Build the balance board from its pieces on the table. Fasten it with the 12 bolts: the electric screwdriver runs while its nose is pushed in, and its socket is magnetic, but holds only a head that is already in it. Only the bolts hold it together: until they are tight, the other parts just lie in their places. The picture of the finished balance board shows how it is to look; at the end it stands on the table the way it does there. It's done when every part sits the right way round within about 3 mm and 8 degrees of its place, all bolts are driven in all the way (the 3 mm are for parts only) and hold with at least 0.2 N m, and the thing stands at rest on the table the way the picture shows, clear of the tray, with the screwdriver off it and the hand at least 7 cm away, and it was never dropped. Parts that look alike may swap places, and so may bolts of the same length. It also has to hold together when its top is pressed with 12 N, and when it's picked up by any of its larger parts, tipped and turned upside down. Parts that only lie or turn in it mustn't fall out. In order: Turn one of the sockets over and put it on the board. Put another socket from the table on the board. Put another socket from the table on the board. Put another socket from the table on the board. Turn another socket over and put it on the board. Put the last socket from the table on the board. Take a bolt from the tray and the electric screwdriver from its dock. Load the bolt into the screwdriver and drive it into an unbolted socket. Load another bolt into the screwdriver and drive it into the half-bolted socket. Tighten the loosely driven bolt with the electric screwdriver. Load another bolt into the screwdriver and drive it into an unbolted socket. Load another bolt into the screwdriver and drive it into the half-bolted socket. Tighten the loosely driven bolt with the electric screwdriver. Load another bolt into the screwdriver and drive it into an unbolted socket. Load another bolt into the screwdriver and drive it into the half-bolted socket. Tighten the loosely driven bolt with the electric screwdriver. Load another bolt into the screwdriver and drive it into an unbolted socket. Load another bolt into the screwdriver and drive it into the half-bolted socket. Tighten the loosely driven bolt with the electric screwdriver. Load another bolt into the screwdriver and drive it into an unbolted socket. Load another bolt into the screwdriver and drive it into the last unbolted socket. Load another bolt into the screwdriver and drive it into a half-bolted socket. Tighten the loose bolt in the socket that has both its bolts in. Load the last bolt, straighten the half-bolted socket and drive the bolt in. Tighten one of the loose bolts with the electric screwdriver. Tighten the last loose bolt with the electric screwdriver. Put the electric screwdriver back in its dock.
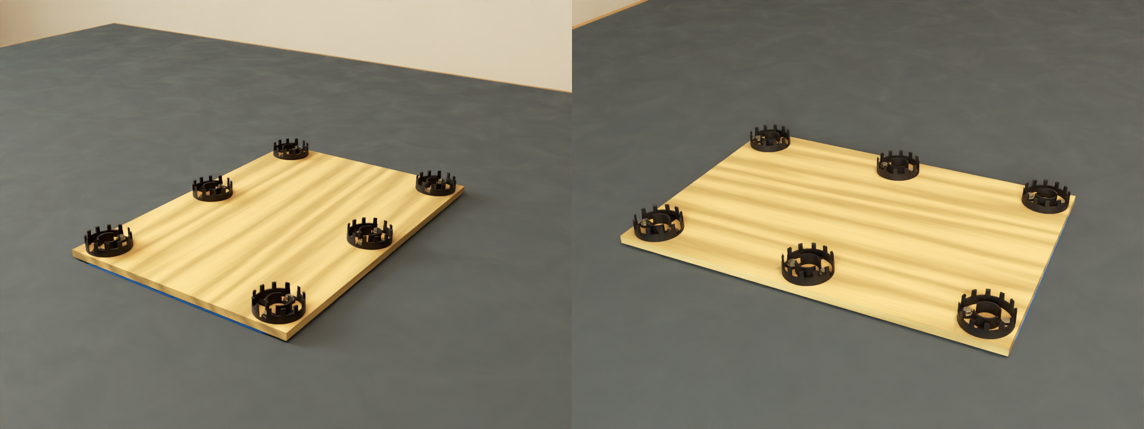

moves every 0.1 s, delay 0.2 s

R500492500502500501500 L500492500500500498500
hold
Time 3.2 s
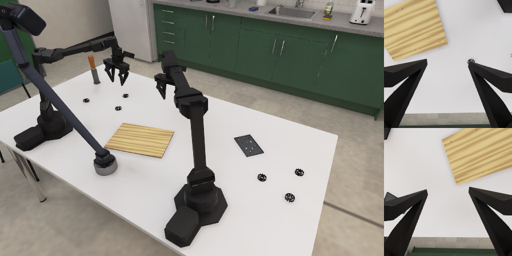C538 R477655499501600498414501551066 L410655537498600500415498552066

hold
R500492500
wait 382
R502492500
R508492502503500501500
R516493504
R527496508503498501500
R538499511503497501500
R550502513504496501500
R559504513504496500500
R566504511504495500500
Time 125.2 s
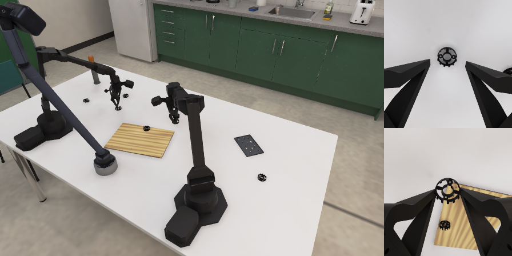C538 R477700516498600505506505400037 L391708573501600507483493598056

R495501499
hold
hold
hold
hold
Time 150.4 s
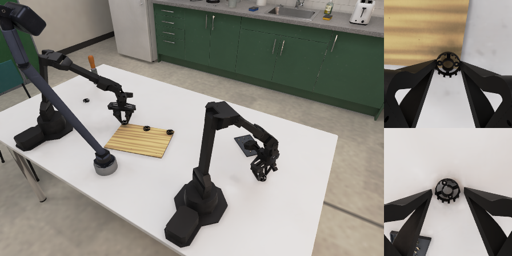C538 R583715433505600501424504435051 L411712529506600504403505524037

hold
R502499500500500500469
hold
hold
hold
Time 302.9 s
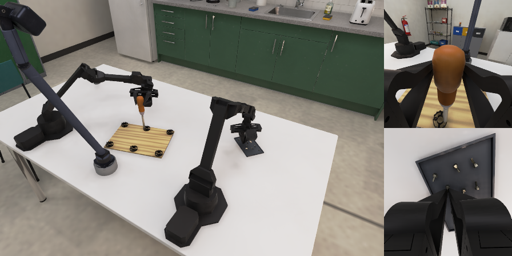C538 R571716491504600503599495510002 L438676510492520402400494507037

L499483502
L499486501
L500487501
L501488501
hold
L502489501
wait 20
L503488501
L503485499
L504482497
L503483500
L503485502
hold
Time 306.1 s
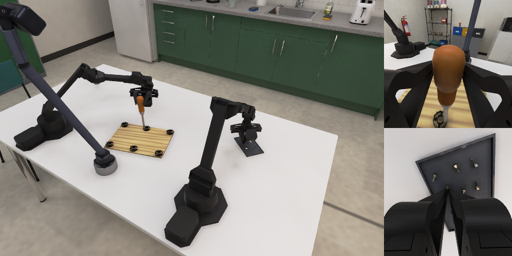C538 R571716491504600503599495510002 L438676510492519402400494507037

L502487502
L502488502
L502489501
L502490501
hold
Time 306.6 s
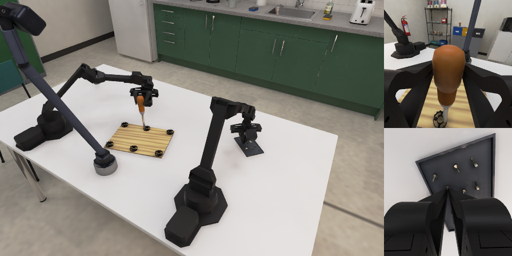C538 R571716491504600503599495510002 L438676510492519402400494507037

L503490501
hold
hold
L503490501
hold
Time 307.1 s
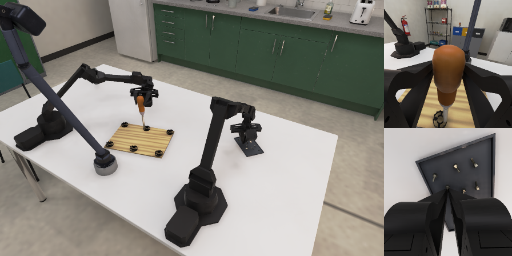C538 R571716491504600503599495510002 L438676511492519402400493507037

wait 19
R503491502502501499500 L502492501
R506480505503501498500 L502494500500500497500
R504471507504500498500 L501498500500500498500
R501462510505498498500 L500503499501500499500
R494456515506496498500 L500506499
R485456519507493499500 L500508499502500500500
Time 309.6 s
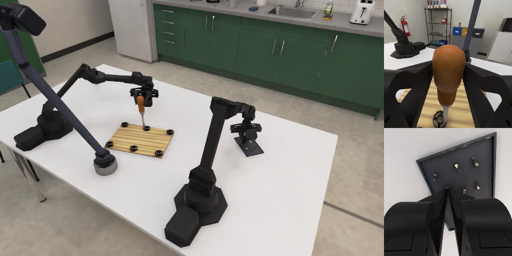C538 R571715491504600502599496510002 L438676511491519402400493507037

R471463524508489500500 L500508499
R458472529509484502500
R447479532510481504500 L500507499
R438484533510479505500
R432487532511478505500 L499506499
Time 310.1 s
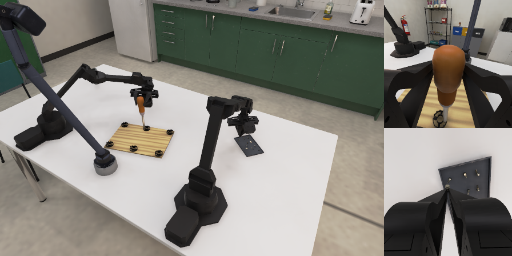C538 R562706497501600508598498521002 L438677511491519402400493507037

R428489531511477505500
R426488528512477506500 L499498499501500498500
R426486525512478506500 L500486499501500497500
R426483521512478506500 L500480499501500495500
R424482517511479506500 L500477498
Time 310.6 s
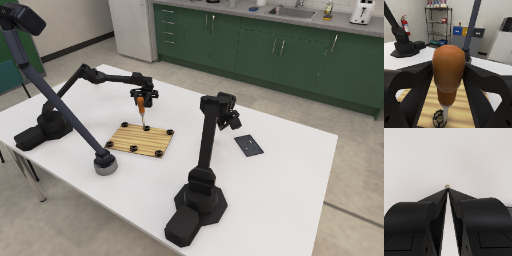C538 R536706508488598516587502549002 L438678511492519402400493507037

R421483512511478507500 L500478498
R418484508511479507500 L501479498500500495500
R418485504512479507500
R419484502512479507500
R421483498512479507500
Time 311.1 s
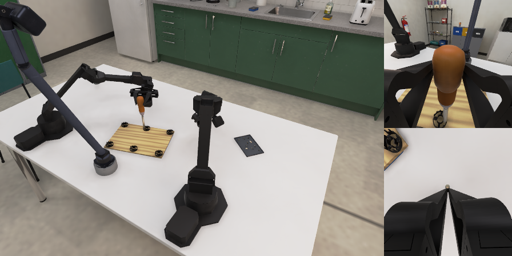C538 R506704513474594521569503572002 L438677511492519402400494507037

R424482495511480507500
R427482491511481508500
R428483488511481508500
R433490486509483507500
R439500486507486506500
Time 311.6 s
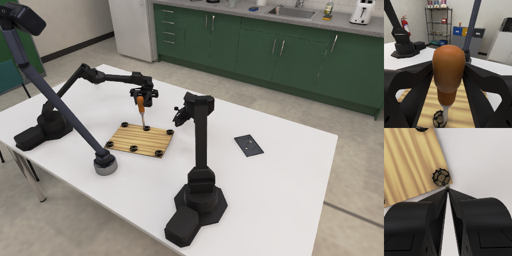C538 R477703511460589522546499589002 L438677511492519402400494507037

R447508491505489505500
R455515499504492504500
R465518504
R473516508504498502500
R480510509
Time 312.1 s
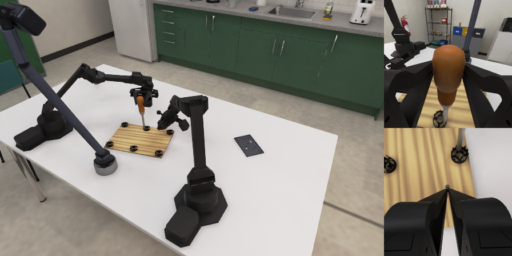C538 R456707506451585519530496595002 L438677511492519402400494507037

R486506508
R491502505
R494499503502499501500
R496498501501499500500
R497500500
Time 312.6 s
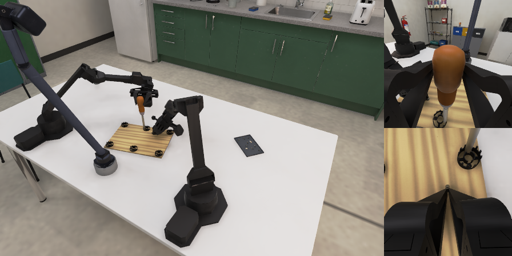C538 R450714507450584520530495595002 L438677511492519402400494507037

R497500499
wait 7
L501475498500500494500
L501470498500500493500
L501466498
L501462498
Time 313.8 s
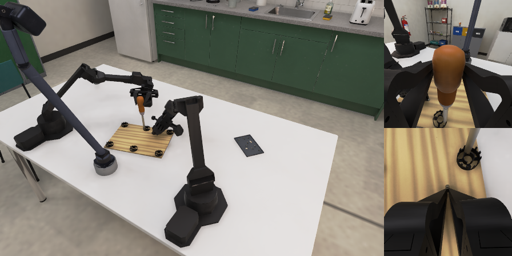C538 R450714507450584520530495595002 L438677511492519402400494507037

L501457498
L500453498
L500455498
L499458498
hold
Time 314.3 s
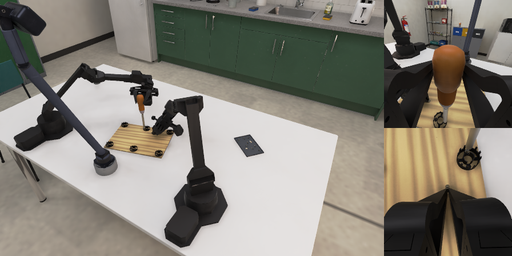C538 R450714507450584520530495595002 L438674510492519402400493507037

hold
hold
hold
hold
hold
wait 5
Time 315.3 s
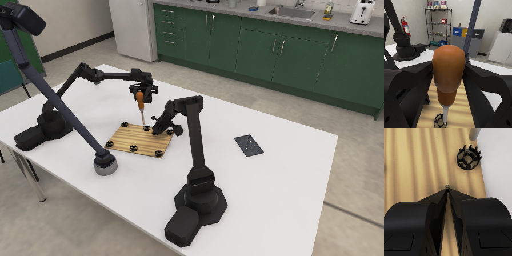C538 R450714507450584520530495595002 L438670510492519402400494507037

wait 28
L499472498
hold
hold
hold
hold
hold
hold
hold
hold
hold
hold
hold
hold
hold
hold
hold
hold
hold
R498499500 L499472498
R500492501501500500500 L500468497
R503484503502501501500 L500464496500499493500
R503477503503500502500 L500456495500497494500
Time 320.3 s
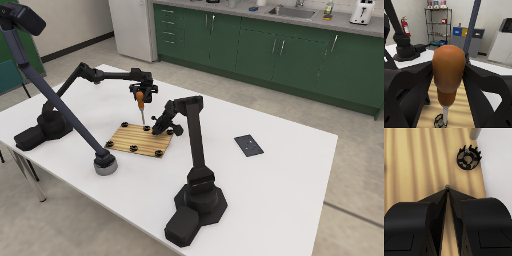C538 R450714507450584520530495595002 L438670510492519402400494507037

R502470502503500504500 L499448492500495494500
R498463501504500508500 L496435490500492495500
R493461499504499511500 L493425487500489495500
R485460497504498516500 L489417485499487494500
R479460497504498519500 L486414484499486494500
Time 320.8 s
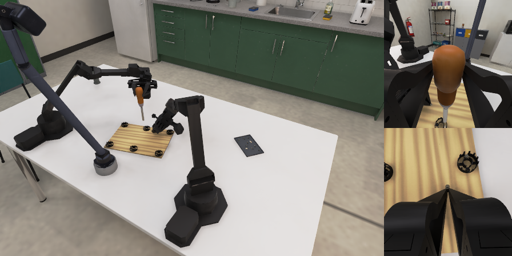C538 R450709507447582520529496596002 L439661509498520402400493501037

R474459497505499523500 L483420484498486494500
R471459498506500524500 L481430486498487494500
R472458500508502525500 L482445490498489494500
R474458503509503525500 L483460495499491494500
R478457507510505525500 L486475499
